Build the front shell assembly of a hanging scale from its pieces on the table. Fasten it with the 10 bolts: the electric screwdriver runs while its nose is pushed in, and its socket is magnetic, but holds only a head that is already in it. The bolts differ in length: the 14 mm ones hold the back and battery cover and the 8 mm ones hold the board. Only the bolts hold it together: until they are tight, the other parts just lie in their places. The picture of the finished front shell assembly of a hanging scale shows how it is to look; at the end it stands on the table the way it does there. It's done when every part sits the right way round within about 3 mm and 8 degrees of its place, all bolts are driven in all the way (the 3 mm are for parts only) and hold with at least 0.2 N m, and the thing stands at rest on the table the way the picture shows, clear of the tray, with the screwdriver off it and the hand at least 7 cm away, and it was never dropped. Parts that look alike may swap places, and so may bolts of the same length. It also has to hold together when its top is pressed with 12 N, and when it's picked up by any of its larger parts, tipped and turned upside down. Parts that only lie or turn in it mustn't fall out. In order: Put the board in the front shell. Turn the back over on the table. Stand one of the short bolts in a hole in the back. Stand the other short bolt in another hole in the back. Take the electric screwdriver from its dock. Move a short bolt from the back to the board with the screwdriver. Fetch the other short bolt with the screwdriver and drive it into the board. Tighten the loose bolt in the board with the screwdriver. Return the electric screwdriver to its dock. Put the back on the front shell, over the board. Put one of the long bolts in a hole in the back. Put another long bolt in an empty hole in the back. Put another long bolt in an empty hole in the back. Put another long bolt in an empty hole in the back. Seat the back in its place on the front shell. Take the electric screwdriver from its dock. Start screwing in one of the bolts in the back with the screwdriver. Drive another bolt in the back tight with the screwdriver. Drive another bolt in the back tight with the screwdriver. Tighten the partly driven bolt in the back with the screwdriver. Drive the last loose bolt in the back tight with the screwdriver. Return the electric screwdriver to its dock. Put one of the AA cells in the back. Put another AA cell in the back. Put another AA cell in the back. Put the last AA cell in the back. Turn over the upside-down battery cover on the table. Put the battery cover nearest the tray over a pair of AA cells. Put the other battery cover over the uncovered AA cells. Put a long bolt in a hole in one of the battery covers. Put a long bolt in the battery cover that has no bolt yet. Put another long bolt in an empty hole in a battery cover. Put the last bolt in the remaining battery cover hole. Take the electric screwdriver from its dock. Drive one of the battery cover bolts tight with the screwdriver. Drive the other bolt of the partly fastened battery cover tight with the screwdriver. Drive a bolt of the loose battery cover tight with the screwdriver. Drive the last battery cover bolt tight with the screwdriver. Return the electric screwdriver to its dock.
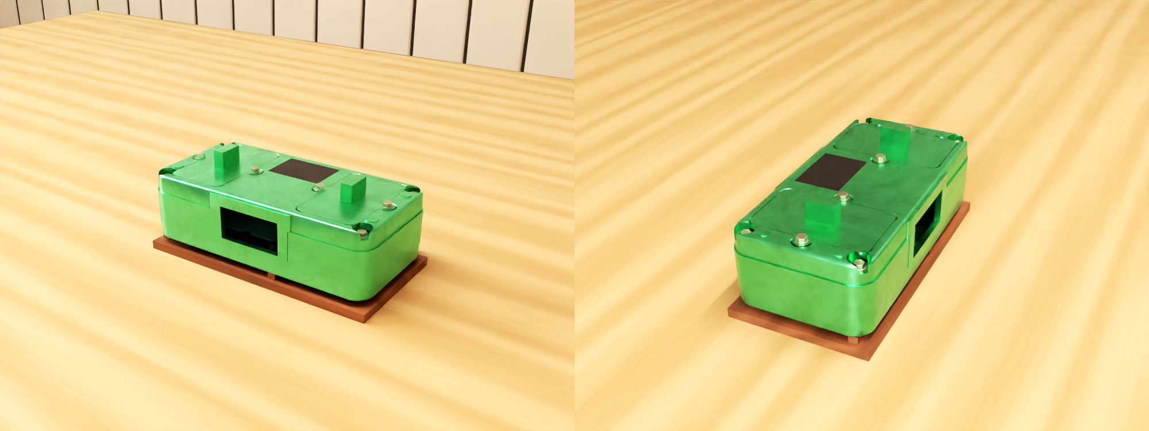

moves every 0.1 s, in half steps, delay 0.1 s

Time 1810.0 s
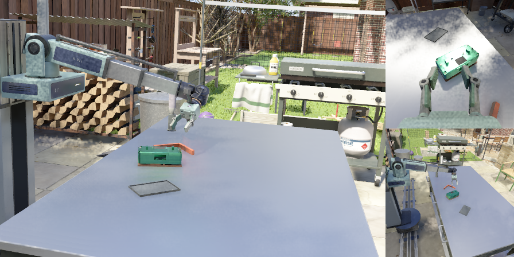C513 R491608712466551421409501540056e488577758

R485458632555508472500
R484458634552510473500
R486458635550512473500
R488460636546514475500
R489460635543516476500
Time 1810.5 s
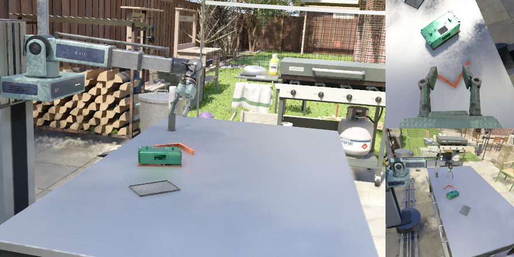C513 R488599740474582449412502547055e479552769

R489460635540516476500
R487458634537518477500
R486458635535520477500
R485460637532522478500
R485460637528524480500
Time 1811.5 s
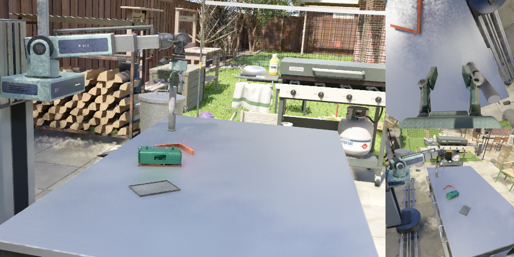C513 R481581797495600494431501572055e462528795

R487468634509534490500
R489472628508532491500
R489482613506530494500
R489492594505526496500
R492506569501520498500
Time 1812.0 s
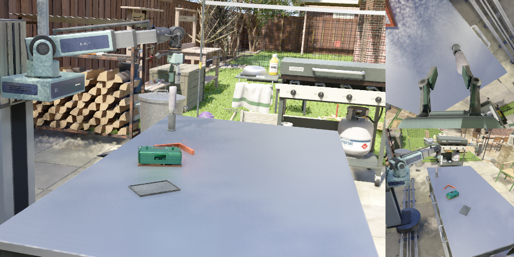C513 R478575824501600500449500586055e456522814

R495518547501514498500
R497524527
R498524511
R499518502
R500514500
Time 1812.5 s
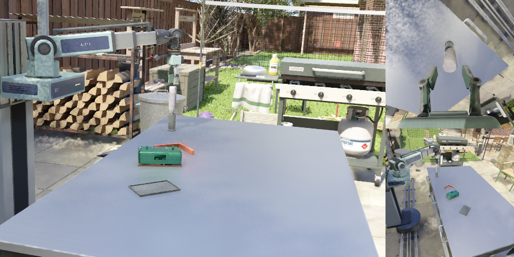C513 R477579832502600501456500590055e454524822

hold
hold
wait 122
R500502500501500503500
R499504502
R501510503502500504500
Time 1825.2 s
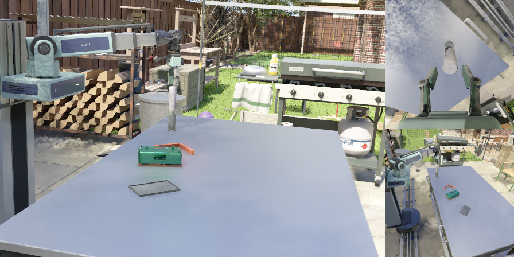C513 R477580832502600501456500590055e454526822

R499514502
R500518500
R500520500
R500522500
R500524500
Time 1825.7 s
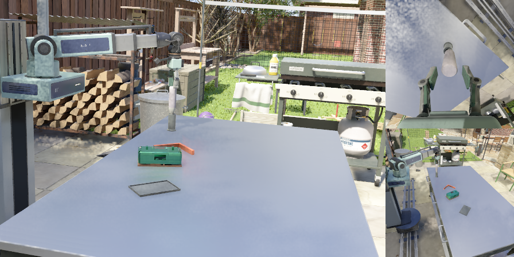C513 R477583832500600502456498590055e455528822

R500524500
R500520500
R500518500
R500514500
hold
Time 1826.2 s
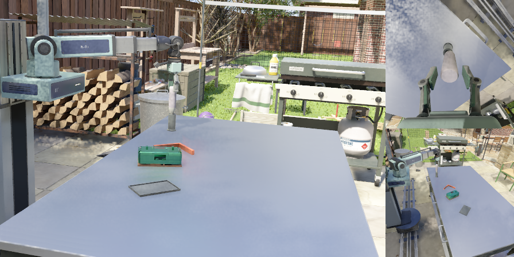C513 R477588832500600502456498590055e455532822

R500504500
hold
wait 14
R500500500500500500460
R500500500500500500460
R500500500500500500460
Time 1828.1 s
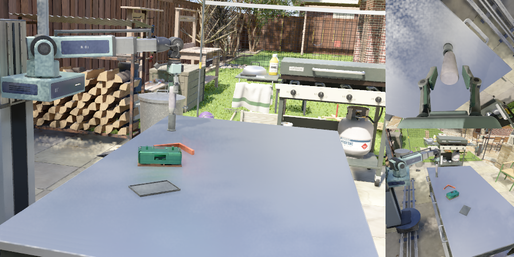C513 R477589832500600502456498590055e455533822

R500500500500500500460
R500500500500500500490
R500500500500500500490
R500500500500500500490
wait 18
R500492500
R500482500
R500460500
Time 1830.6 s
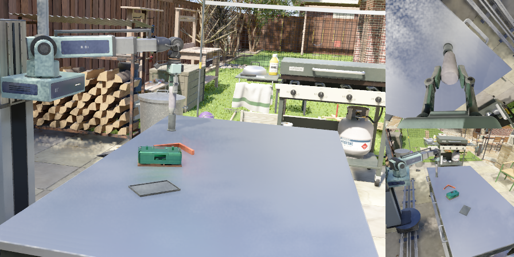C513 R477589832500600502456498590037e455533822

R501442498
R501424498
R501418498
R500416500
R501418498
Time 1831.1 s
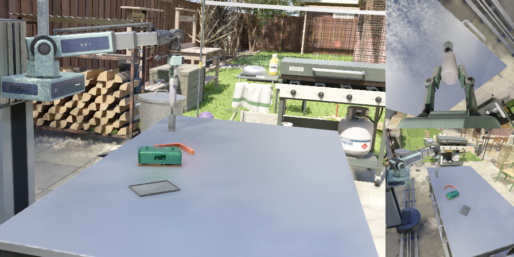C513 R477577832500600502456498590037e455523822

R501426496
R502438487
R504454466
R506468444
R510478417
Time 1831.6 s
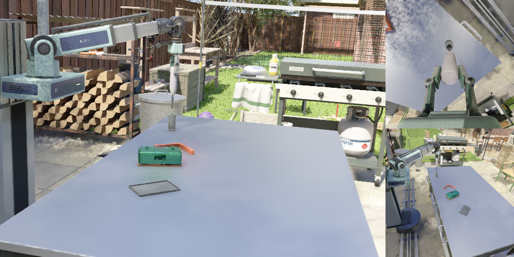C513 R478563830500600502456498590037e456511820

R512486397
R512488378
R513492366
R515494363
R515496363
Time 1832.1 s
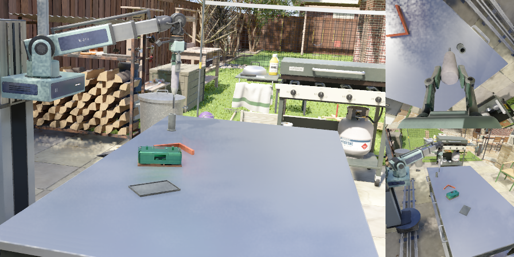C513 R480560809500600502456498590037e458509802

R515498363
R516498361
R516500361
R517502364498500499500
R516502366
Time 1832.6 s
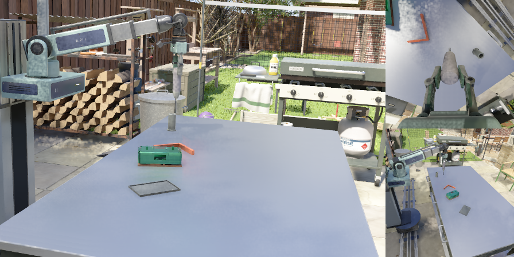C513 R484560780500600502456498590037e461509777

R514500365
R515500363
R515502363
R515504363
R515504363
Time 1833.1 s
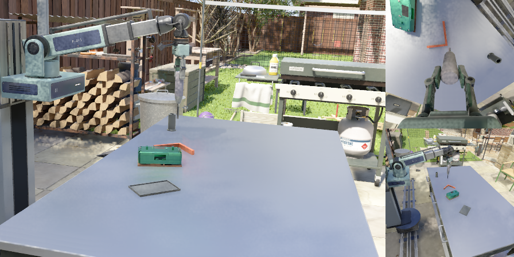C513 R488561751501600502456499590037e464509753

R514506362
R514506362498500499500
R515506363
R516506366
R516508369
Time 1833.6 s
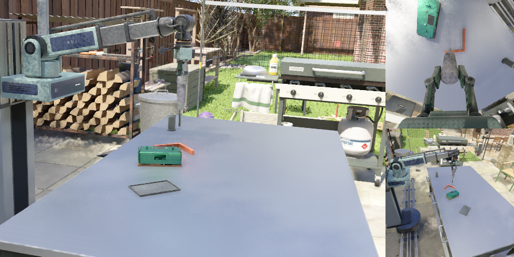C513 R491563722501600501456499590037e469511729

R515512375497500501500
R513518391
R510522410
R505526438
R504528462
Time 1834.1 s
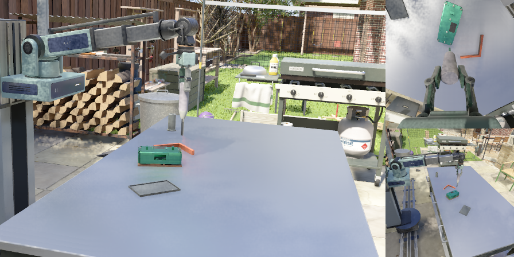C513 R495566697501600500456500590037e473513707

R501528481
R500524493
R498516499
R499508502
hold
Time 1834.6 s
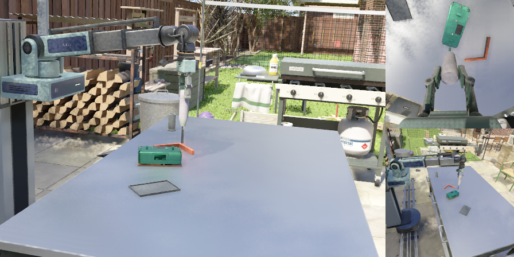C513 R495572692501600500456501590037e474518703

hold
R500498500
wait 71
R498498499
R492500497
R488502497
R485504494
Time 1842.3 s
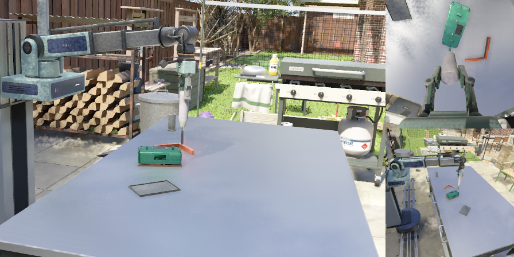C513 R495573692501600500456501590037e473519703

R486504495
R489502495
R492500497
hold
hold
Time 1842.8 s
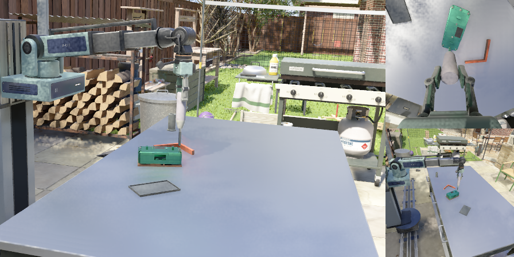C513 R493574691501600500456501590037e471520702

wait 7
R498498499
hold
R497502501
R497506501
R499510502
R500512500
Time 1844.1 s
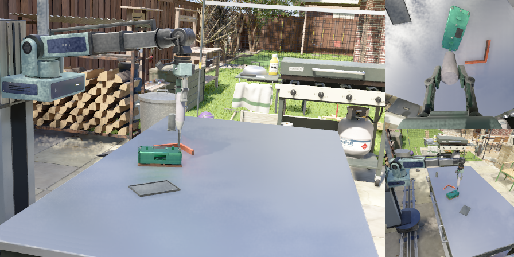C513 R492575691501600500456501590037e470521702

R500512500
R500508500
R498508499
R500506500
hold
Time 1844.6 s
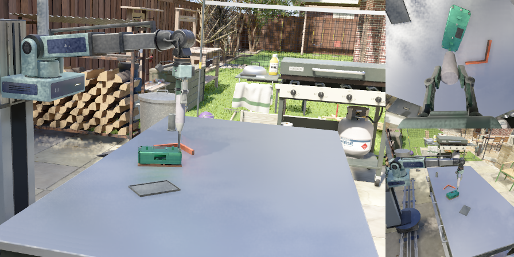C513 R492577691501600500456501590037e470523702

hold
R500502500
R498498499
R498498499
hold
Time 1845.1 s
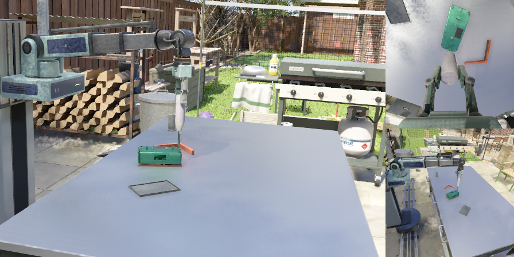C513 R492577691501600500456501590037e470522702

hold
hold
hold
hold
hold
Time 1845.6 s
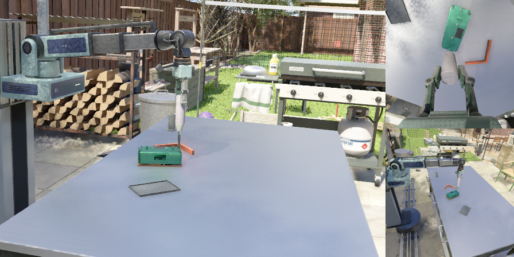C513 R492577691501600500456501590037e470523702

hold
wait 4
R500498500
R500504500
R500508500
R500510500
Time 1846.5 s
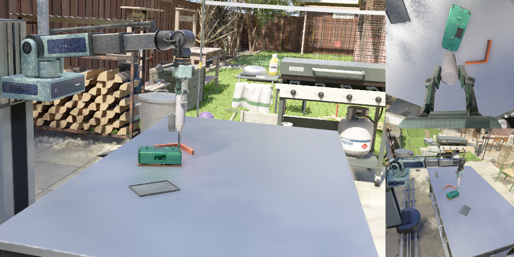C513 R492577691501600500456501590037e470523702

R500510500
hold
hold
hold
hold
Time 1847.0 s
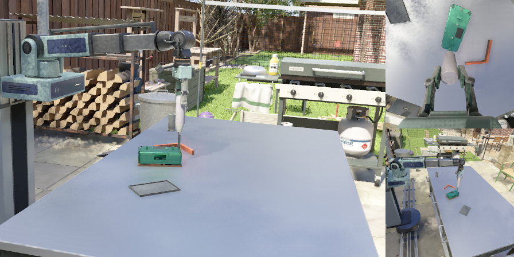C513 R492578691501600500456501590037e470523702

hold
hold
hold
hold
hold
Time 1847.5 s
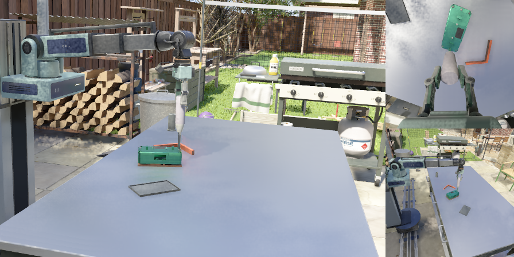C513 R492578691501600500456501590037e470523702

hold
R500498500
R500494500
hold
hold
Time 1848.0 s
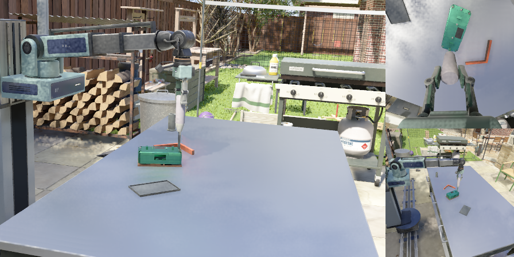C513 R492577691501600500456501590037e470523702

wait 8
R498502499
R498508499
R498512499
R500514500
R500512500
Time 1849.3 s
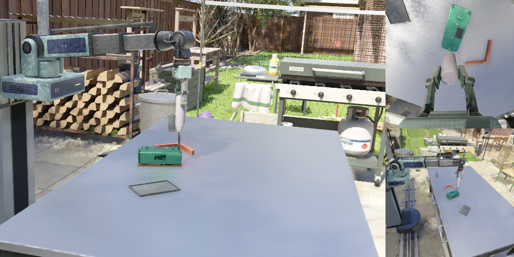C513 R492578691502600500456501590037e470523702

hold
hold
hold
hold
R500510500
